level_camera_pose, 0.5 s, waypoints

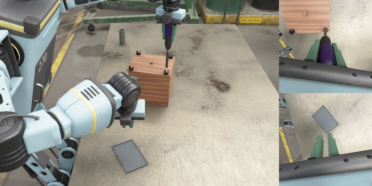R -38 630 667, 1 93 36, 100 0 -3, 13. L 124 517 1076, 0 100 0, 87 0 -49, 30. Base. Camera 881, 0 60 80, 100 0 0
R490657417501593536600500497013 L531629519500600500587500451030 B500500500

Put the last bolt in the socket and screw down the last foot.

R484647387500600509600500498013 L531629519500600500587500451000
